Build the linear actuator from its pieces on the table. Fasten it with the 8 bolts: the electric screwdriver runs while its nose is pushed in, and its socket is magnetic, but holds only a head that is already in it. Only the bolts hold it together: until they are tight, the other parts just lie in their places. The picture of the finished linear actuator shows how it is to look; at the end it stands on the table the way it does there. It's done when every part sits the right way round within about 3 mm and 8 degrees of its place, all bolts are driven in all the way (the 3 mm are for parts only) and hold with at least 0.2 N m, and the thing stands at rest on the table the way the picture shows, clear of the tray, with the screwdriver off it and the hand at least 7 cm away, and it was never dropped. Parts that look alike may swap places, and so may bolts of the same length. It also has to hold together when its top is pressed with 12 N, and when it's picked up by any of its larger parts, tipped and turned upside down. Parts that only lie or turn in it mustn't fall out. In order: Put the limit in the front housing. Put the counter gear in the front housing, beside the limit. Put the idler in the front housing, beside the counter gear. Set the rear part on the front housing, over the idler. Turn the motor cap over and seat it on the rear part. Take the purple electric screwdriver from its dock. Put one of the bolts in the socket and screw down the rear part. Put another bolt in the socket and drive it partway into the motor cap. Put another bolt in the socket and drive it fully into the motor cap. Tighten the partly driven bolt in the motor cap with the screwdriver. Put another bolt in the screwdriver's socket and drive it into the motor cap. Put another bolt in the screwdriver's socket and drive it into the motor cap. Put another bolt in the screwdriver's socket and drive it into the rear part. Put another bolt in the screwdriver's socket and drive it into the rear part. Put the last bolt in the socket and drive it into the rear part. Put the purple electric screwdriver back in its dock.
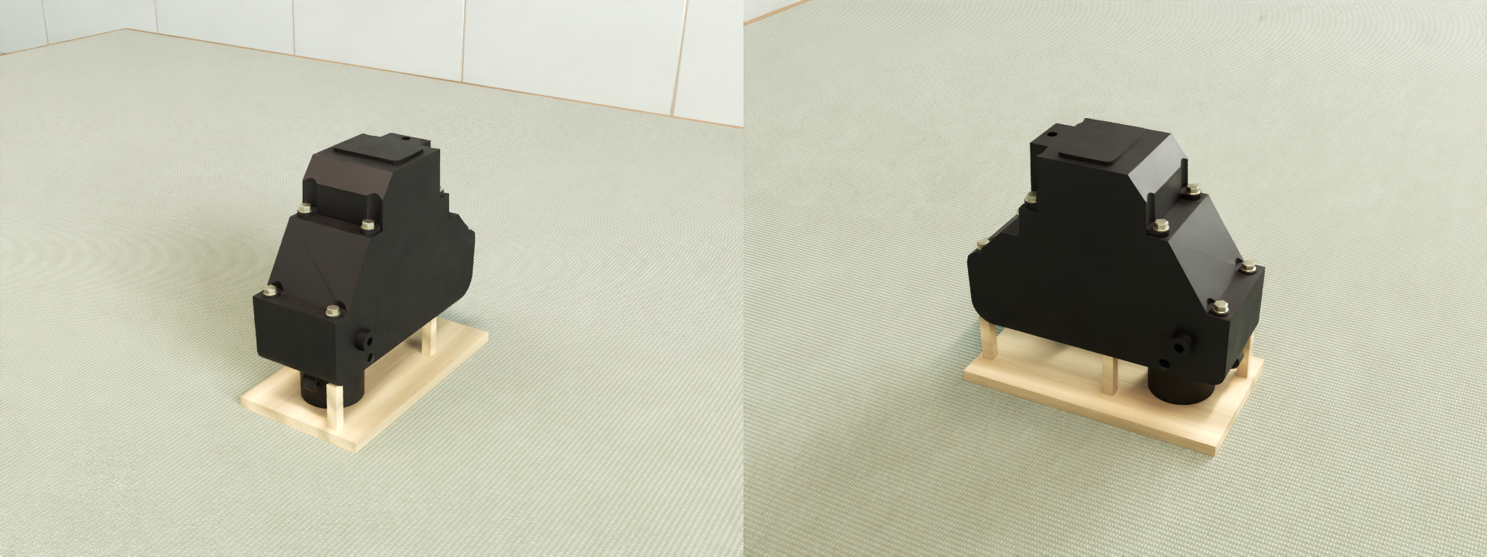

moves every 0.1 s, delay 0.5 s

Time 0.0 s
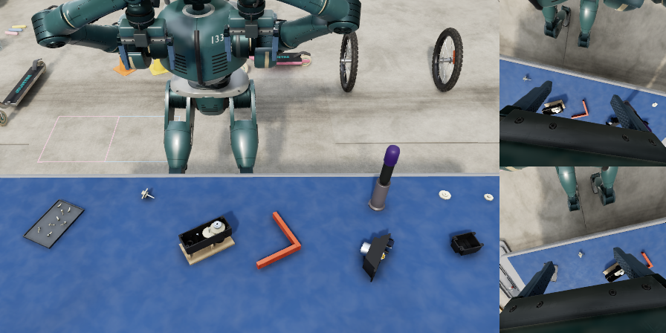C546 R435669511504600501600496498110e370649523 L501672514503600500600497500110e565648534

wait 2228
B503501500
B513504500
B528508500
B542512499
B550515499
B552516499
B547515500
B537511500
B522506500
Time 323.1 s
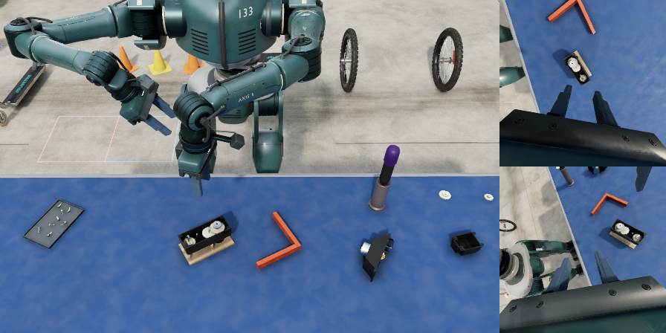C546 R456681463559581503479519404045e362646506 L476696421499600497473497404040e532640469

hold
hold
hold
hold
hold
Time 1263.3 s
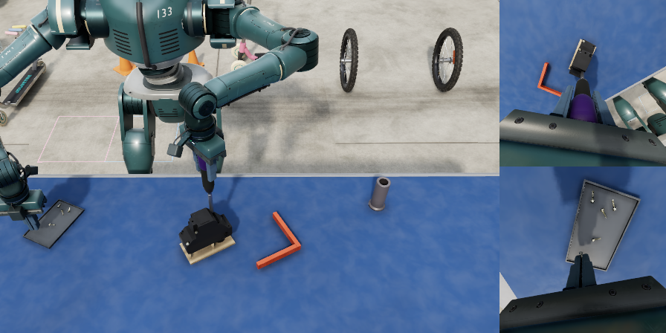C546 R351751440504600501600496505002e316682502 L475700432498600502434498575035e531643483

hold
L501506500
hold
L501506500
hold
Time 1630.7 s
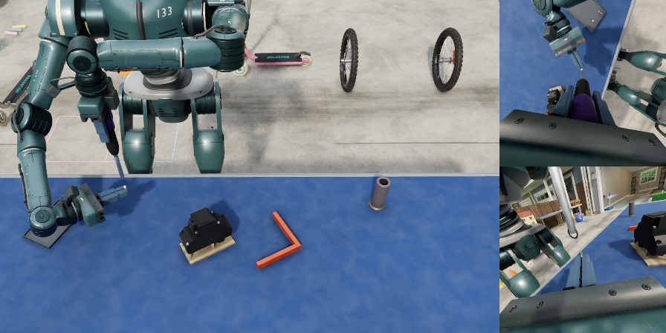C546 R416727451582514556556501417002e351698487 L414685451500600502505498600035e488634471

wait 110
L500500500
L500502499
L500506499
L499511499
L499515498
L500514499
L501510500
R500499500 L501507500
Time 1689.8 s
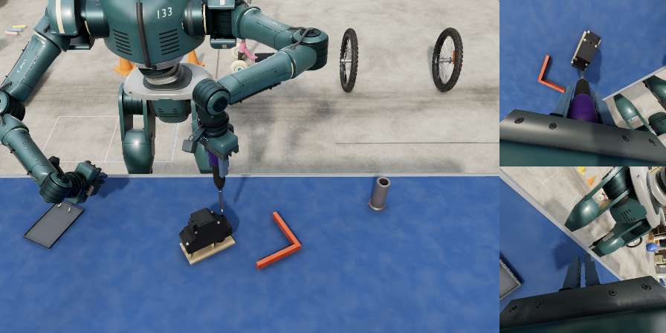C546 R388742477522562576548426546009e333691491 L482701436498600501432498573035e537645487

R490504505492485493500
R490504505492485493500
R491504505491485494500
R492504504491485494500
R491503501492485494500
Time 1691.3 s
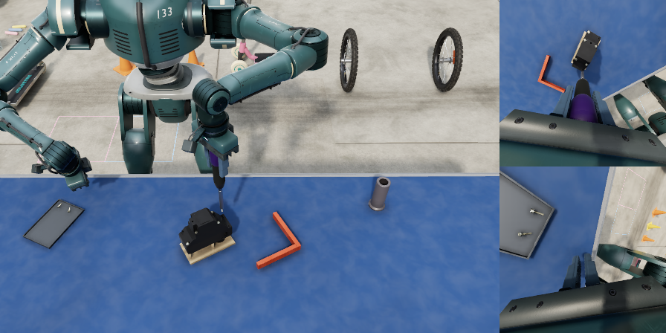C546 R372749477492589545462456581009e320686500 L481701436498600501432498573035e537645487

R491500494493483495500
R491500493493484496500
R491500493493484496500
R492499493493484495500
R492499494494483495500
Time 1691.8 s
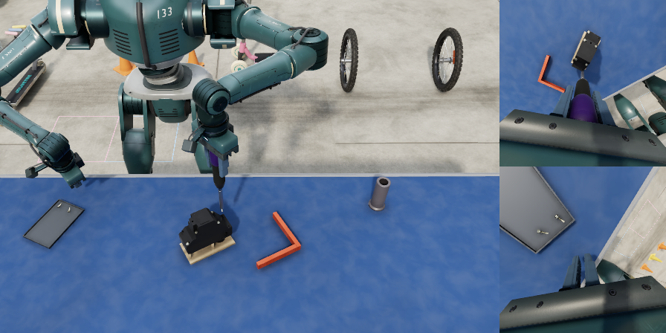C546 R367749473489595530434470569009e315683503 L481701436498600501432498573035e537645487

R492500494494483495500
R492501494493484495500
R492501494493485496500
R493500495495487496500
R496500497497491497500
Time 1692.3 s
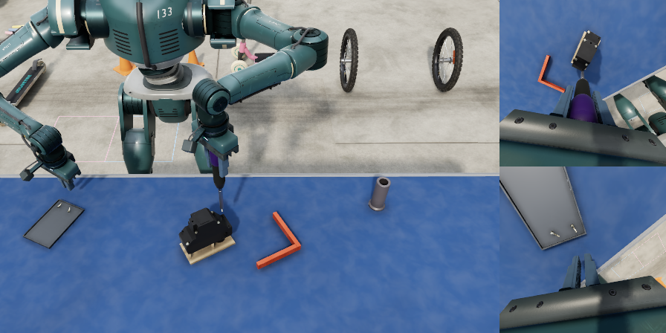C546 R363749469490598515415484551009e310679508 L481701436498600501432498573035e537645487

R498499498498496499500
hold
hold
hold
hold
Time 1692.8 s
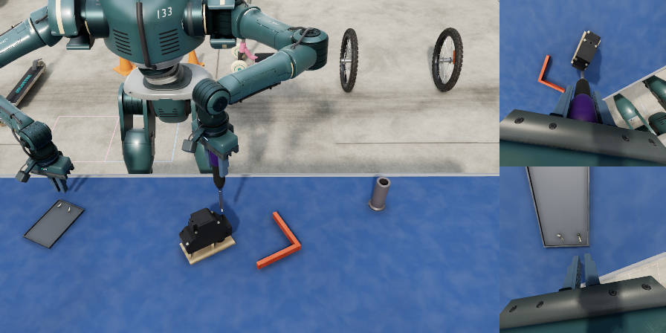C546 R360749465496600501403496523009e306676514 L481701436498600501432498573035e537645487

hold
hold
hold
hold
hold
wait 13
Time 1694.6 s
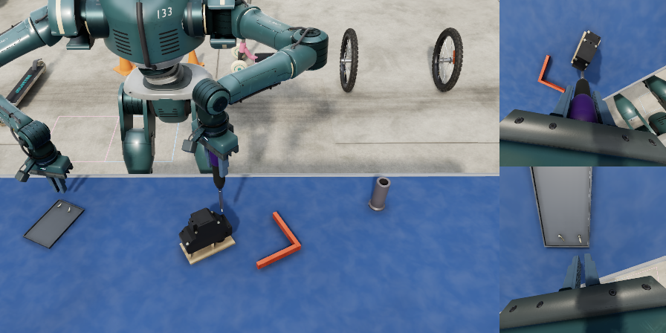C546 R360748464497600500402497521009e305675515 L481701436498600501432498573035e537645487

hold
hold
hold
hold
hold
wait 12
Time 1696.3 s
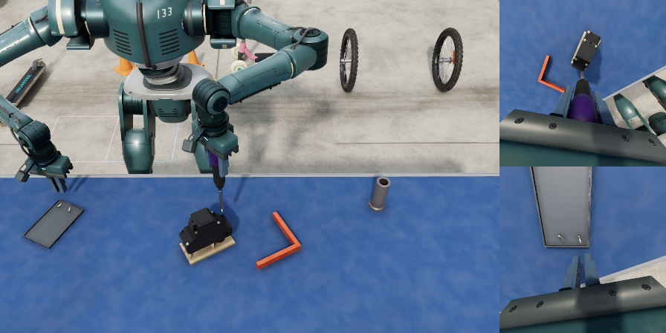C546 R360748464497600500402497521009e305675515 L481701436498600501432498573035e537645487

hold
hold
hold
hold
hold
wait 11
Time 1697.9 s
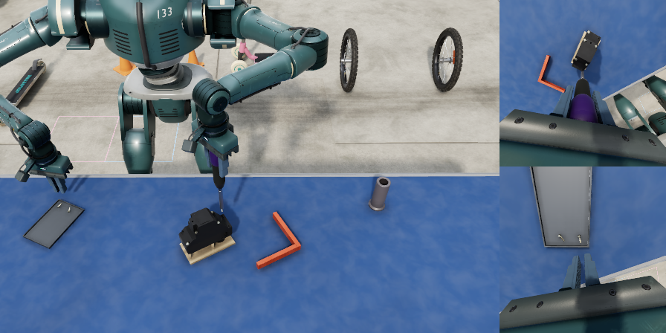C546 R360748464497600500402497521009e305675515 L481701436498600501432498573035e537645487

hold
hold
hold
hold
hold
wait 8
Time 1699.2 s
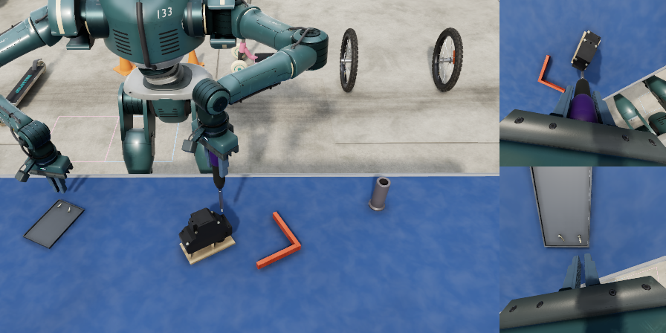C546 R360748464497600500402497521009e305675515 L481701436498600501432498573035e537645487

hold
hold
hold
hold
hold
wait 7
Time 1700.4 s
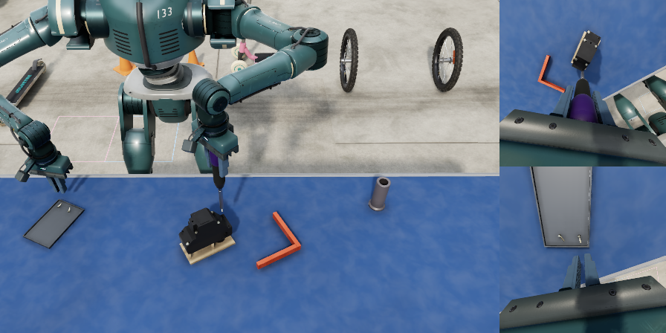C546 R360748464497600500402497521009e305675515 L481701436498600501432498573035e537645487

hold
hold
hold
hold
hold
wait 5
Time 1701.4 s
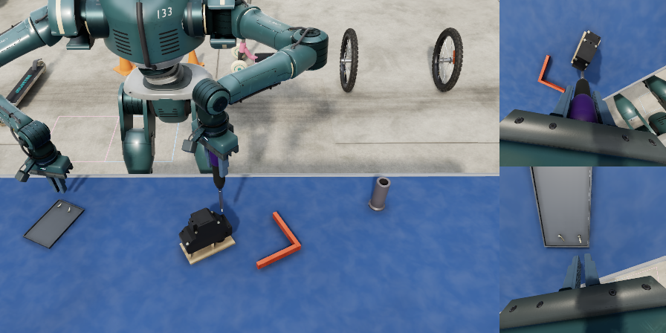C546 R360748464497600500402497521009e305675515 L481701436498600501432498573035e537645487

hold
hold
hold
hold
hold
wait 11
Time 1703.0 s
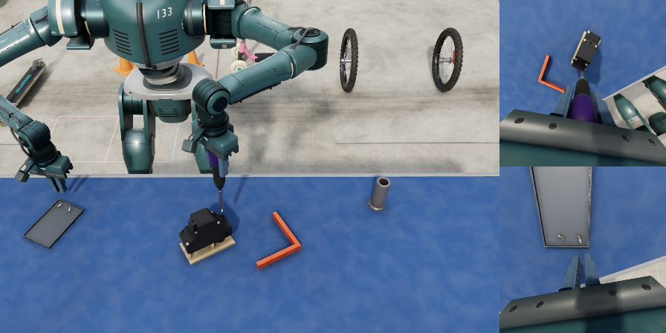C546 R360748464497600500402497521009e305675515 L481701436498600501432498573035e537645487

hold
hold
hold
hold
hold
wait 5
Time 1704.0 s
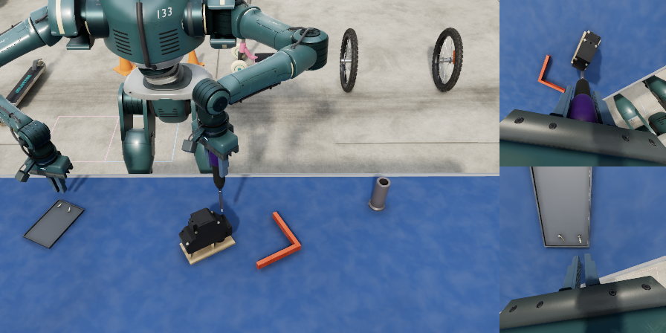C546 R360748464497600500402497521009e305675515 L481701436498600501432498573035e537645487

hold
hold
hold
hold
hold
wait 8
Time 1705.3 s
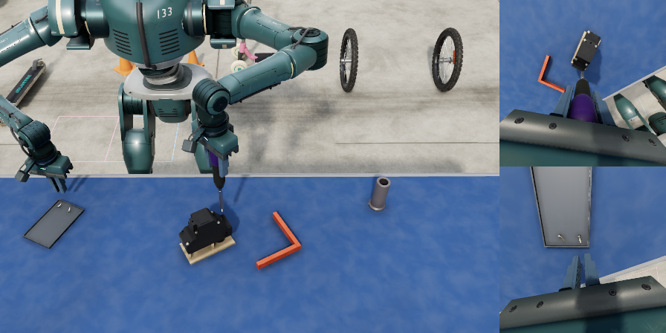C546 R360748464497600500402497521009e305675515 L481701436498600501432498573035e537645487

hold
hold
hold
hold
hold
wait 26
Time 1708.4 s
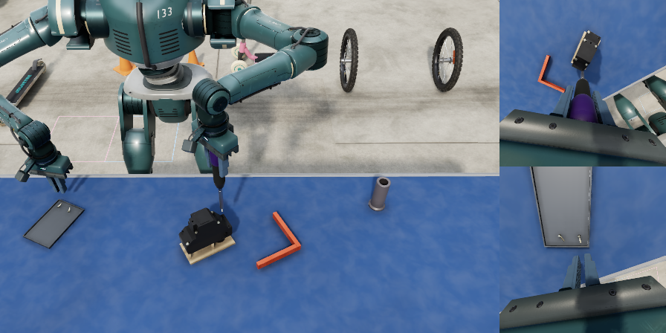C546 R360748464497600500402497521009e305675515 L481701436498600501432498573035e537645487

hold
hold
hold
hold
hold
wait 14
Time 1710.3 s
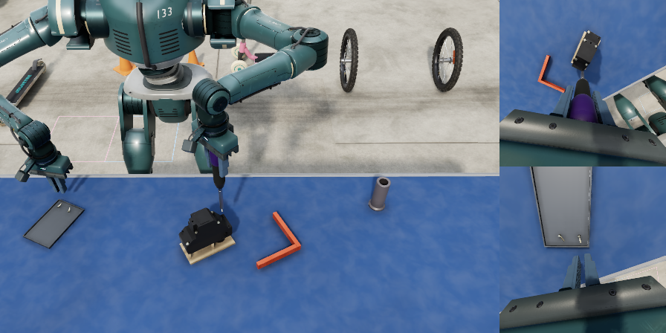C546 R360748464497600500402497521009e305675515 L481701436498600501432498573035e537645487

hold
hold
hold
hold
hold
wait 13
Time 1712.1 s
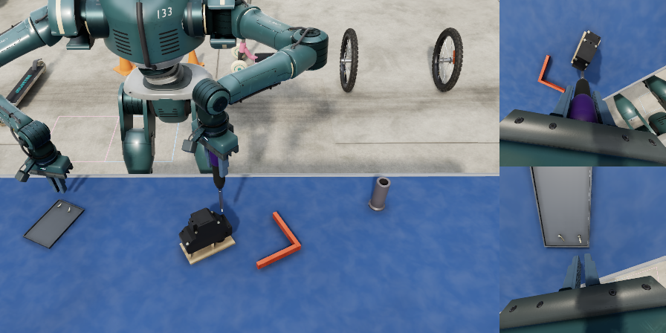C546 R360748464497600500402497521009e305675515 L481701436498600501432498573035e537645487

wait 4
L499500500
L499502500
L500504500
L500505500
L500504500
L500504500
L500503500
L500502500
L500502500
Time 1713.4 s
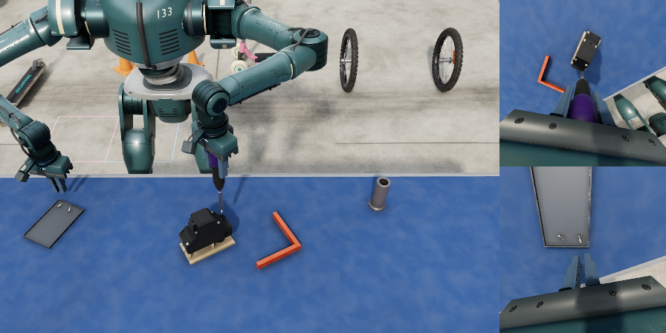C546 R360748464497600500402497521009e305675515 L481702435498600501432498573035e537645487

L500502500
L501502501
L501502501
L501502501
L500499500
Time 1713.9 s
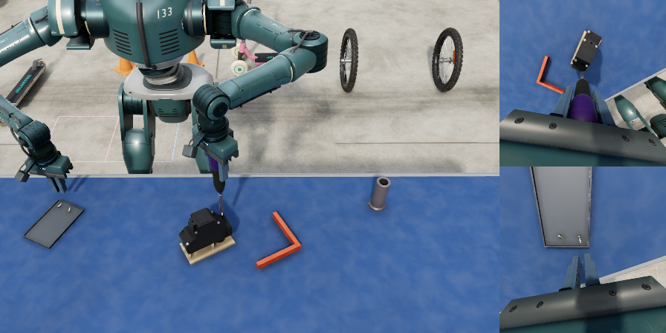C546 R360748464497600500402497521009e305675515 L481704435498600501432498573035e537646487

hold
hold
hold
hold
hold
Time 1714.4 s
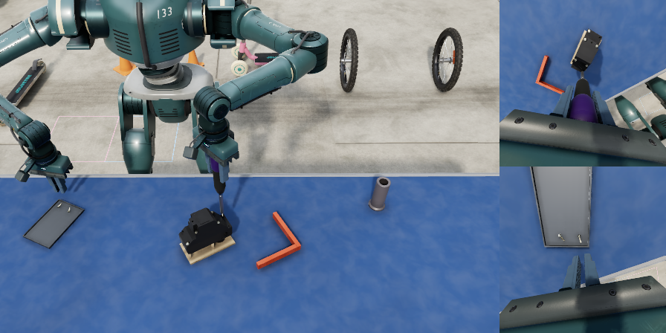C546 R360748464497600500402497521009e305675515 L482706436498600501432498573035e537647487

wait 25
L501499500
hold
L500500500
L498499499
hold
L500500500
hold
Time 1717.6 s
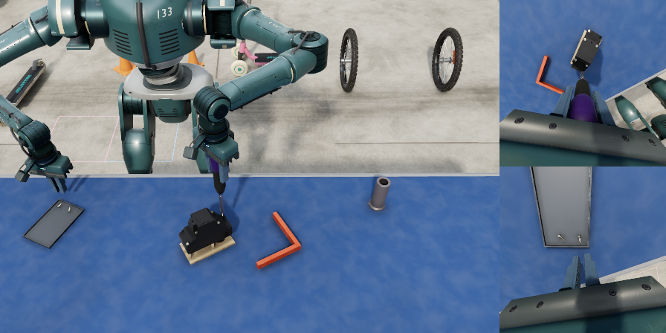C546 R360748464497600500402497521009e305675515 L482706436498600501432498573035e537647487

hold
L500500500
L500501500
L500502500
L499502500
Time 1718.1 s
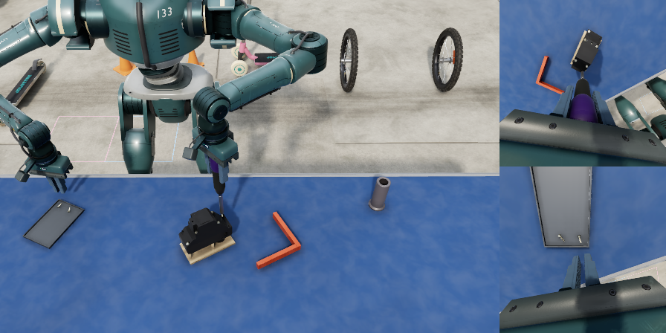C546 R360748464497600500402497521009e305675515 L481706435498600501432498573035e537647487

L499502500
L500502500
L500502500
L500502499
hold
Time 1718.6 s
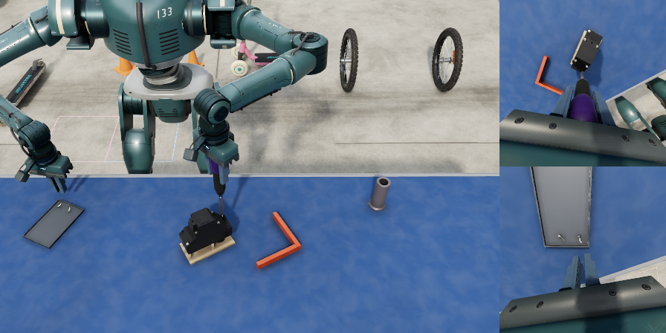C546 R360748464497600500402497521009e305675515 L481707435498600501432498573035e537647487

L500503500
L500499500
hold
hold
hold
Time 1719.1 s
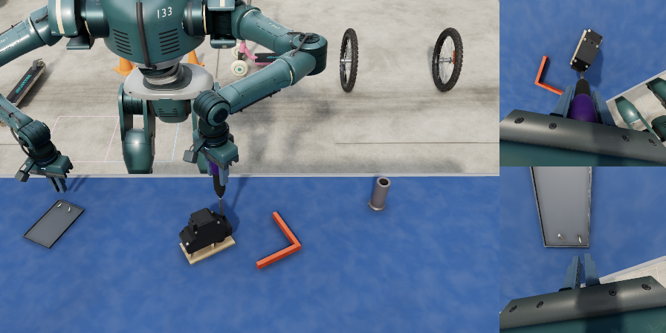C546 R360748464497600499402497521009e305675515 L481708435498600502432498573035e537648487

hold
hold
hold
hold
hold
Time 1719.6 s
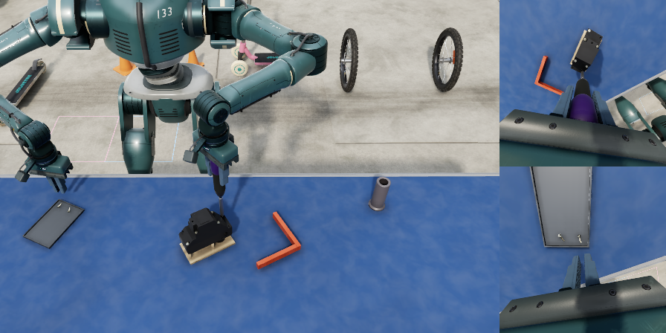C546 R360748464497600500402497521009e305675515 L481708435498600502432498573035e537648487

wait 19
L500502500
L500504500
hold
hold
hold
hold
hold
L500505499
hold
L500505500
L500505500
hold
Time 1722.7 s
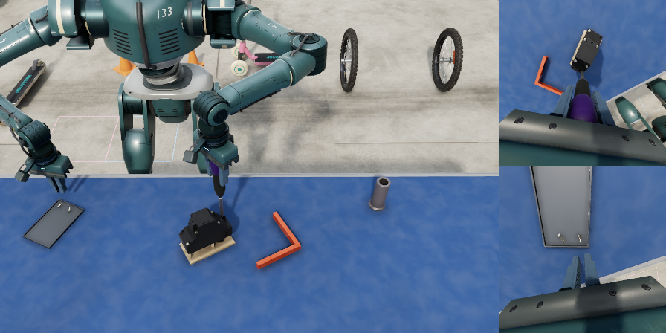C546 R360748464497600499402497521009e305675515 L481708435498600501432498573035e537648487

L501506499
hold
hold
L500506500
hold
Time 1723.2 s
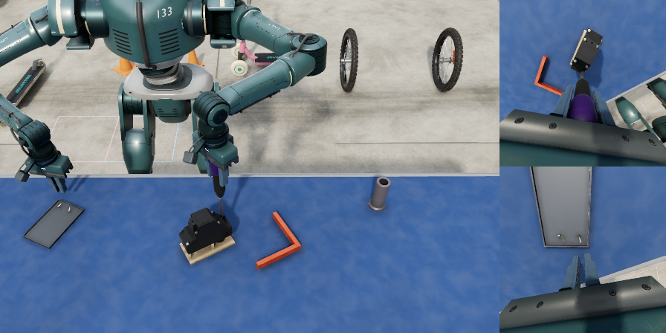C546 R360748464497600499402497521009e305675515 L481708435498600502432498573035e537648486

hold
hold
hold
hold
L500506499
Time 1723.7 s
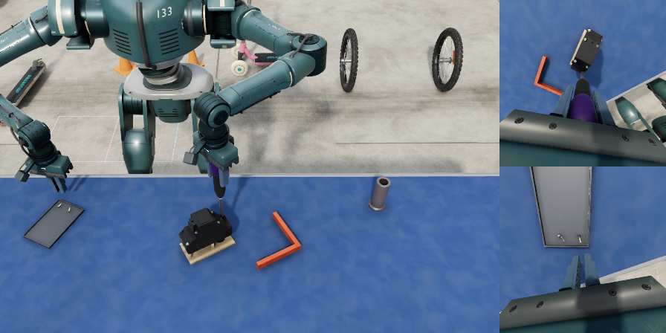C546 R360748464497600499402497521009e305675515 L481709435498600502432497573035e537648486

hold
L501506500
L501506500
hold
hold
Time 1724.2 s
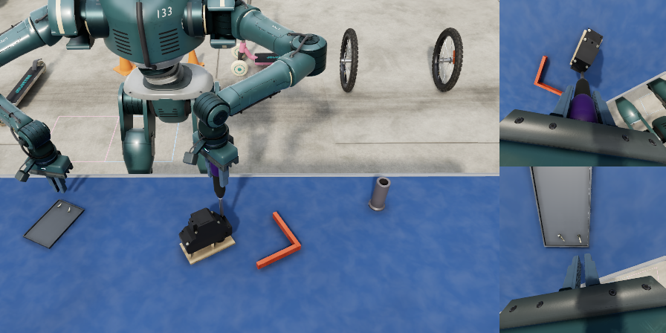C546 R360748464497600499402497521009e305675515 L481709435498600502432498573035e537648486

L500507499
hold
hold
hold
hold
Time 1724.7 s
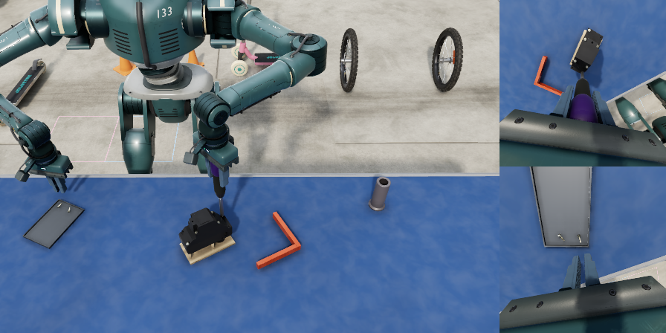C546 R360748464497600499402497521009e305675515 L481709435498600502432498573035e537649487

hold
hold
hold
hold
hold
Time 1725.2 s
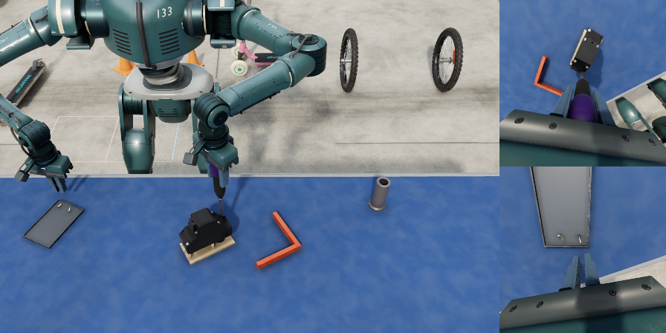C546 R360748464497600499402497521009e305675515 L481709435498600502432498573035e537649486

hold
hold
L500506500
hold
L501507500
